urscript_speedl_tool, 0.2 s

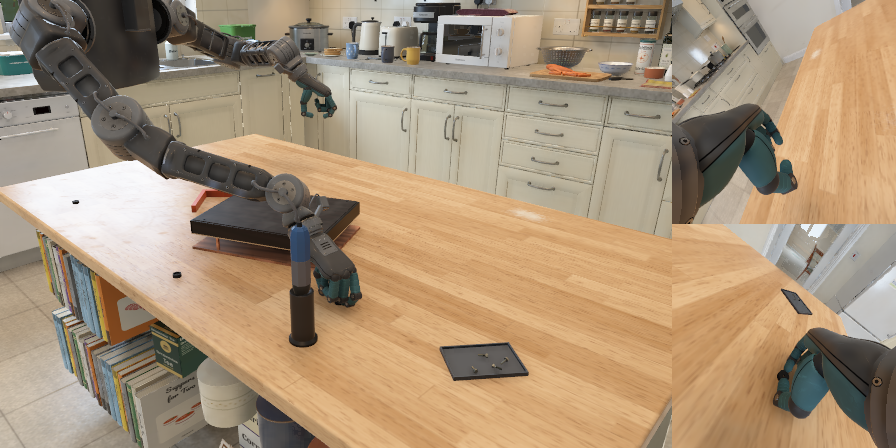R 0 524 879, 3 100 -3, 69 -4 -72, 5, tips 18 33 106, 18 61 107, 7 45 64, -10 42 57. L -56 346 1682, 0 100 0, -100 0 9, 16, tips 17 -25 106, 17 -68 108, 7 -44 74, -10 -40 66. Base. Camera 521, 0 38 92, 100 1 0

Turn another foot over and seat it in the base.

speedl(in_tool([0.000, 0.001, -0.009, 0.00, 0.00, 0.00]), a=5) # right
rq_move(255) # right
set_thumb([0.000, 0.000, 0.000]) # right
set_index([0.000, 0.000, 0.000]) # right
set_middle([0.000, 0.000, 0.000]) # right
set_ring([0.000, 0.000, 0.000]) # right
speedl(in_tool([0.000, 0.000, 0.000, 0.00, 0.00, 0.00]), a=5) # left
rq_move(213) # left
set_thumb([0.000, 0.000, 0.000]) # left
set_index([0.000, 0.000, 0.000]) # left
set_middle([0.000, 0.000, 0.000]) # left
set_ring([0.000, 0.000, 0.000]) # left
set_base([0.000, 0.000, 0.00])
